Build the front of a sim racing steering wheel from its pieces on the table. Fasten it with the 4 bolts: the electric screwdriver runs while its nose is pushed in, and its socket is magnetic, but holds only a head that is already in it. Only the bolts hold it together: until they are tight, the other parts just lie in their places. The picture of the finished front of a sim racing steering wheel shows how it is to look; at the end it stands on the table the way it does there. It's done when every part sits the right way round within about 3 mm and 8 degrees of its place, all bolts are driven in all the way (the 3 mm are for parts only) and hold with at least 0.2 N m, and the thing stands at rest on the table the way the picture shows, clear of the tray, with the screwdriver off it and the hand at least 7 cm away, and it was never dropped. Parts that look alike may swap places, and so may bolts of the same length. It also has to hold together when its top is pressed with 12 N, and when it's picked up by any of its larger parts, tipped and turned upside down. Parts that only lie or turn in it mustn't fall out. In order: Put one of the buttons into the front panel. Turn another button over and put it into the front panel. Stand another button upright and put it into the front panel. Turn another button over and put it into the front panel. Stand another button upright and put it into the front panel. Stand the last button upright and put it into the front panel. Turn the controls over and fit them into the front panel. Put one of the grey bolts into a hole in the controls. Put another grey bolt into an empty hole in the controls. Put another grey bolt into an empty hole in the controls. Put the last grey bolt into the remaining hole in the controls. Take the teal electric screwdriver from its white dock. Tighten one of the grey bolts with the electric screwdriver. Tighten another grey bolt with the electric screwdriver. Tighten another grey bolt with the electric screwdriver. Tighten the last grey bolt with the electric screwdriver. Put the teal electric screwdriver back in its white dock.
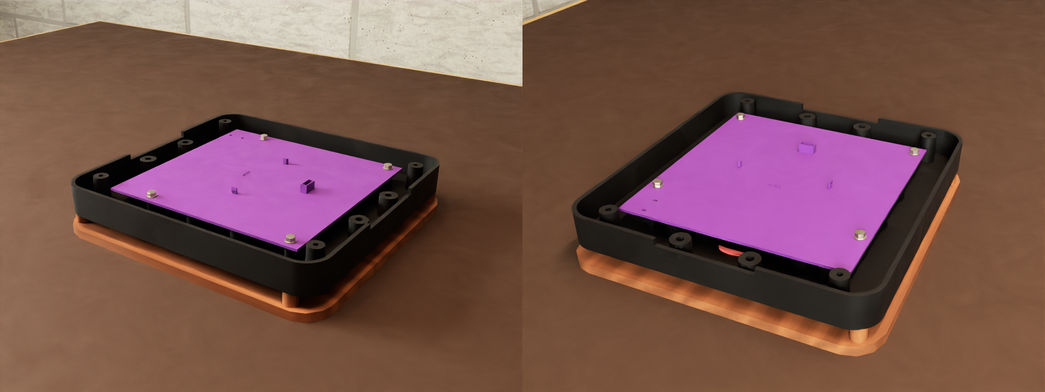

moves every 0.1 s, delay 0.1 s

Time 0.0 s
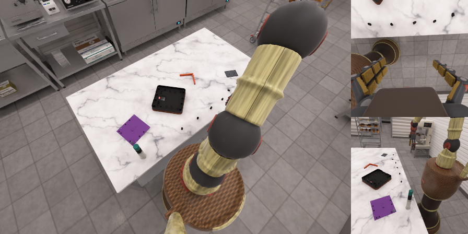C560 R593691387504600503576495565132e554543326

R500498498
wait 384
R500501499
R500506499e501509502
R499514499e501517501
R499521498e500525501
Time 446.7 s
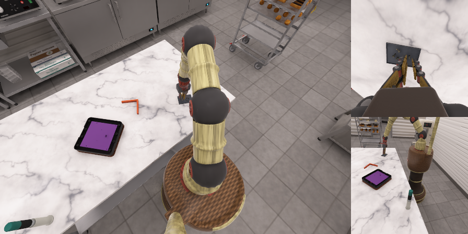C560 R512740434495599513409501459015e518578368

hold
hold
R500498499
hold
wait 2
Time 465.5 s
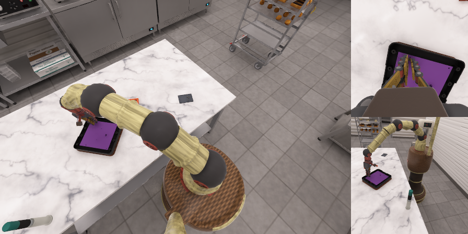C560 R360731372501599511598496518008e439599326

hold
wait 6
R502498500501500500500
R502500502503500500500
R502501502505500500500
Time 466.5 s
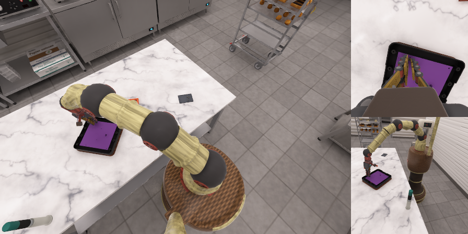C560 R360731372502599512598496518008e439599326

R501501501
R501500499
R502501499
R502501499
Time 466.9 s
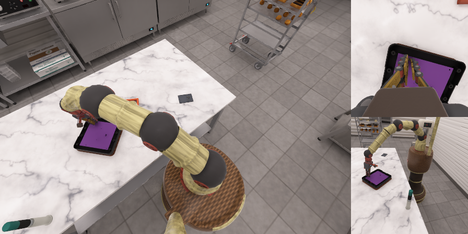C560 R360733373502599516598495518008e439599325

R502498500
hold
hold
hold
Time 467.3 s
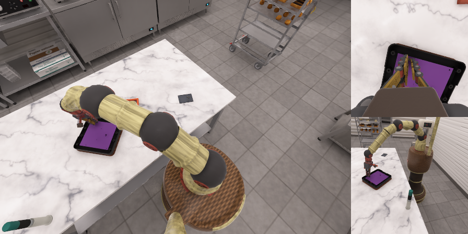C560 R360733373502599516598495518008e439599325

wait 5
R502499499
R502499500
R501500500
hold
R500499499
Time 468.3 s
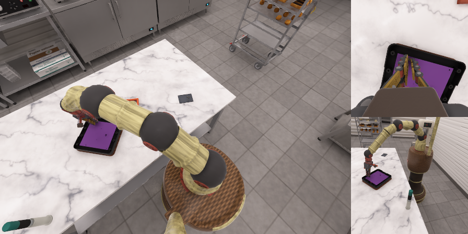C560 R360733373502599516598495518008e439599325

hold
R501498498
hold
R502499499
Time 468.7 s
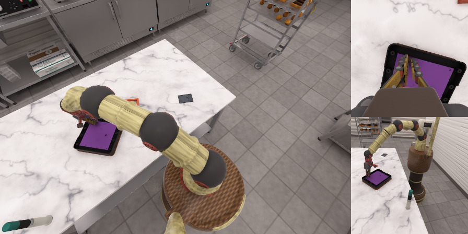C560 R360733372502599516598495518008e439600324

hold
R501500500
hold
hold
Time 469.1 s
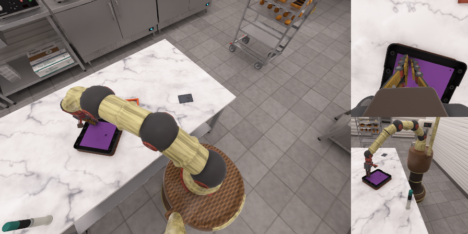C560 R360734372502599516598495518008e439600325

hold
hold
hold
hold
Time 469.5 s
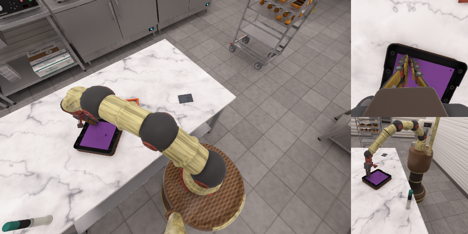C560 R360734373502599516598495518008e439600325

hold
R501498499500500501507
hold
hold
hold
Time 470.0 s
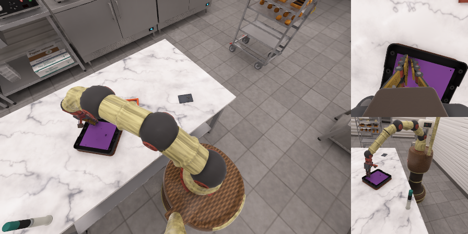C560 R360734372501599516598496518008e439600325

hold
hold
hold
hold
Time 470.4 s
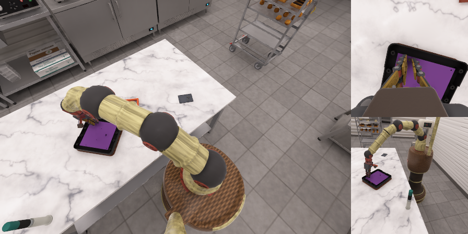C560 R360734372501599516598496518015e439600325

hold
hold
hold
hold
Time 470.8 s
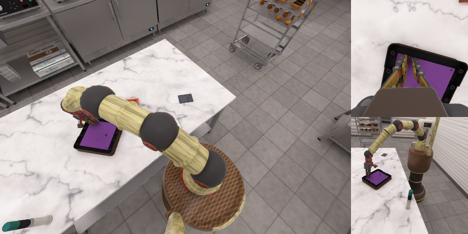C560 R360734372501599516598496518015e439600325

hold
hold
hold
hold
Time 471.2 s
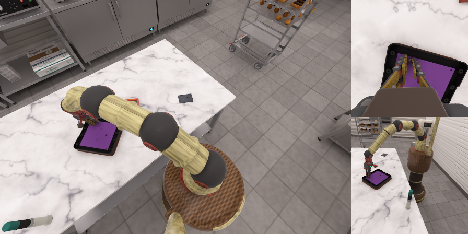C560 R360734372501599516598496518015e439600325

hold
hold
hold
hold
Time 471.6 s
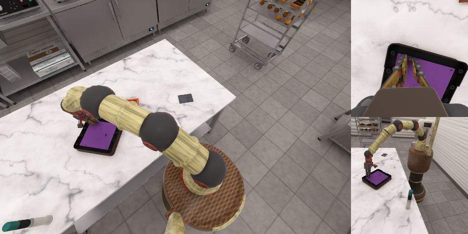C560 R360734372501599516598496518015e439600325

hold
hold
hold
hold
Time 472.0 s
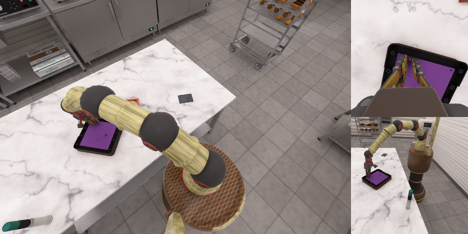C560 R360734372501599516598496518015e439600325

hold
hold
hold
hold
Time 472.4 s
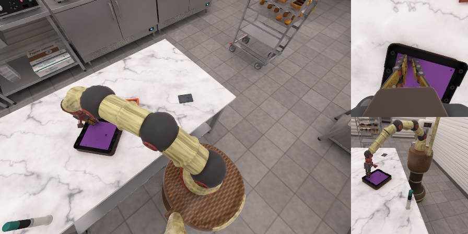C560 R360734372501599516598496518015e439600325

hold
hold
hold
hold
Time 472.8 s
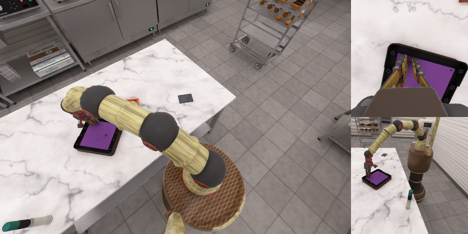C560 R360734372501599516598496518015e439600325

hold
hold
hold
hold
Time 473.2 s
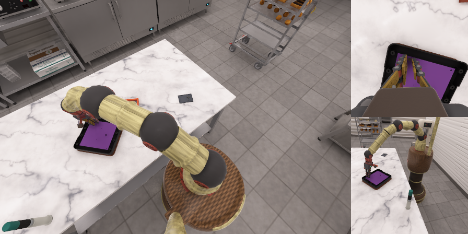C560 R360734372501599516598496518015e439600325

hold
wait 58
R502498500500499500485
R503496501500500500500
R505492502500501500500
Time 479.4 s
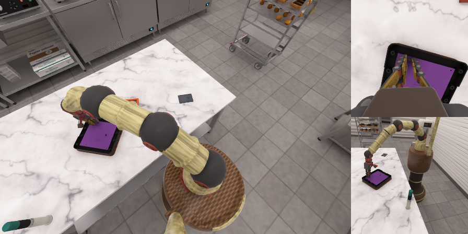C560 R360734372501599516598496519015e439600325

R512486504500504500500
R522479506500508501500
R535477509499512502500
R547478512498515502500
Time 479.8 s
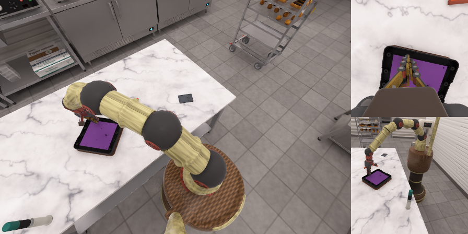C560 R366729374501599516599497511000e442595325

R554483515498518502500
R555486517498519502500
R554489517498519502500
R553490517497518501500
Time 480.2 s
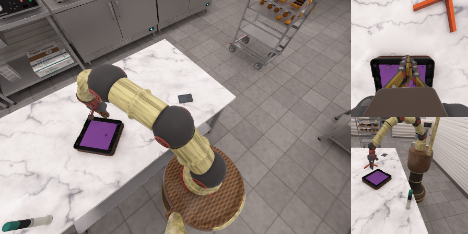C560 R383723380501599513600500490000e453582328

R553491516498518501500
R554492515498519501500
R556495513498519501500
R557497513498519501500
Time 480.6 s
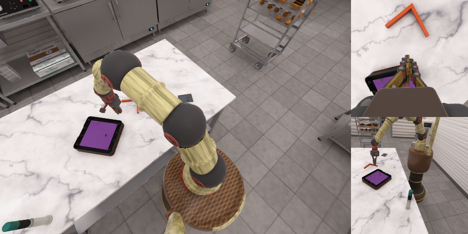C560 R406720387501600509592502462000e464573332

R558499514498519501500
R556498516498518501500
R555499517498518501500
R554500516498519500500
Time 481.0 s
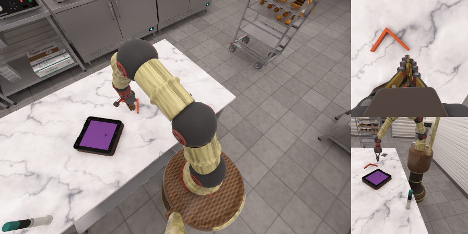C560 R428720393501600506580503439000e475568336

R554501516499519500500
R554501516499519500500
R555501516498518500500
R556501517498518500500
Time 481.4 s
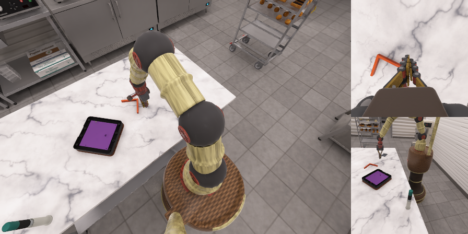C560 R449721400501600504561502421000e486566341

R557501518499518500500
R557501518499519500500
R555502517499519500500
R554505517499519500500
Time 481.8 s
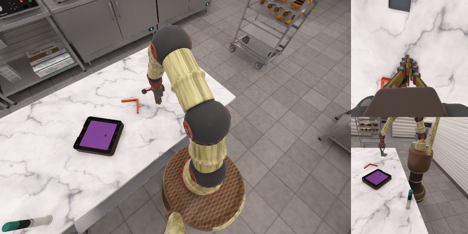C560 R471722407500600501538500408000e497566346

R554506517499519500500
R554507516499519500500
R554506516499518500500
R555507515499518499500
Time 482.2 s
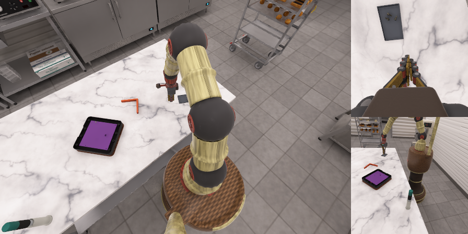C560 R490724414499600499516499401000e508567352

R555508515499518499500
R553512513499519499500
R550515512499518499500
R548518511499517499500
